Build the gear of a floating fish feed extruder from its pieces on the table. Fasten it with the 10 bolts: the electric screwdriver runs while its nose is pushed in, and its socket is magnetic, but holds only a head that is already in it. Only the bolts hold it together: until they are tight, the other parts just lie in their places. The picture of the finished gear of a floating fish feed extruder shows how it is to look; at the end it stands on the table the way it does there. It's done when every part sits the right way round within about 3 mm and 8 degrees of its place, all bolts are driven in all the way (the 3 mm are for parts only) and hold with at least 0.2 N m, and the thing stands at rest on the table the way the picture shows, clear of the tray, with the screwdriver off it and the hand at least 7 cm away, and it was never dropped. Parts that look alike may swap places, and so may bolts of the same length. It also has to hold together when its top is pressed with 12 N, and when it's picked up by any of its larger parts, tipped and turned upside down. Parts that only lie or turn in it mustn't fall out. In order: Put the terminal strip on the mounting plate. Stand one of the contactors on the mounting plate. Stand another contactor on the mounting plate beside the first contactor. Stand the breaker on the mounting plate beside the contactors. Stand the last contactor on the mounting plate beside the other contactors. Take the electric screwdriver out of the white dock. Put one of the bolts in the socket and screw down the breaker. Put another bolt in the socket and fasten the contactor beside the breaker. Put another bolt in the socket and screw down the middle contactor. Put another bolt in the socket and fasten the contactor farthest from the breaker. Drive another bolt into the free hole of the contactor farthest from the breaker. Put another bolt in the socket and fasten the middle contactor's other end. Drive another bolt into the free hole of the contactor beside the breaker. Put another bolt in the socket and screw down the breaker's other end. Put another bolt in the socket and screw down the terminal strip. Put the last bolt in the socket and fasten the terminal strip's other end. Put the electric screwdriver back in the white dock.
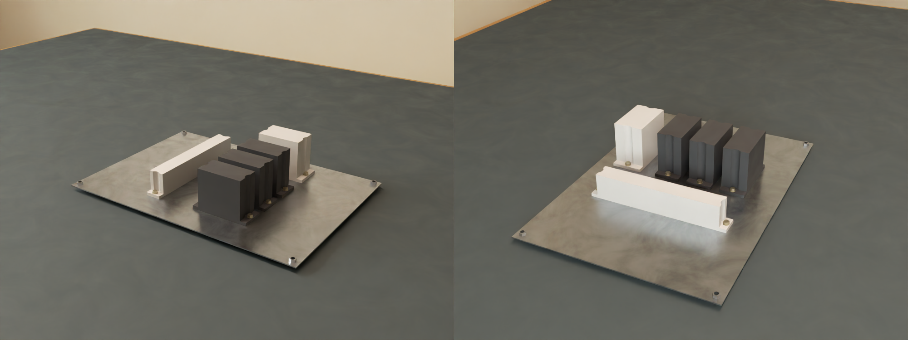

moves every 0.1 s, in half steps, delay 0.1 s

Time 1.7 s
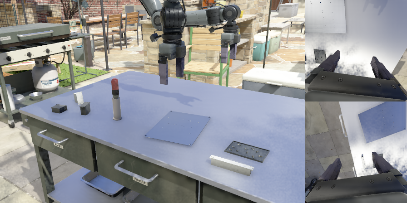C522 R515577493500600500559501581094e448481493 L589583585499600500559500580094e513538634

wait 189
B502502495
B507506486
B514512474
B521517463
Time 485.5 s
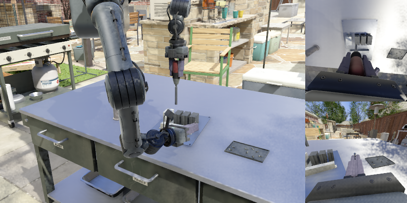C522 R539628502579505561561480423001e480561423 L526593560499599489575494434034e542500635

L525474413489534493500
L523470413489534493500
L521468414492534492500
L521470414492534492500e510480440
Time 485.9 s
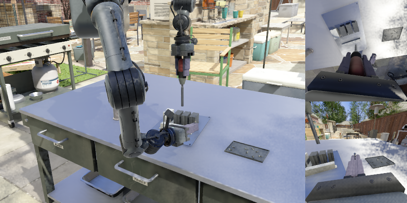C522 R539628502579505561561480423001e481561423 L531587541501599483554485417034e546497621

L520470416490534491500
L521472421490532491500e506498452
L518488430492526492500
L515508444496520493500
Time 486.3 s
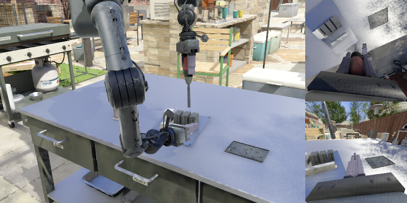C522 R539628502579505561561480423001e480560424 L535582523502597476531477408034e547495609

L507520467497512497500
L505518483
L503512497
hold
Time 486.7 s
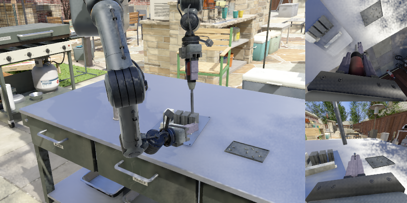C522 R539628502579505561561480423001e480560424 L536586518502597475526475407034e548498605

hold
hold
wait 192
L503502490
L505504481
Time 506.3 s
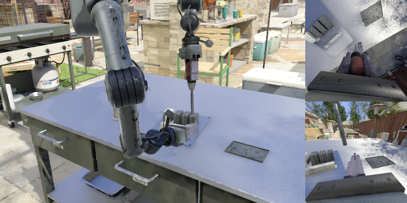C522 R539628502579505561561480423001e480560424 L536586518502597475526475407034e548499605

L507508475
L509510473501500498500
L508510479
L503510488
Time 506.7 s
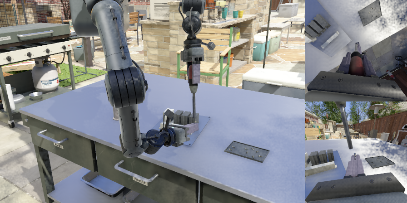C522 R539628502579505561561480423001e480560424 L538588513502597475526476407034e548500599

L500510494
R500498500 L499506496
L499504498
L499504498
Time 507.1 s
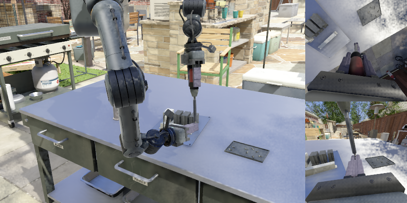C522 R539628502579505561561480423001e480560424 L538590511502597475526475407034e547501598

R500500500497502505500
R500498500490504514500
R499496498484504521500 L501500498
R497494497481506524500
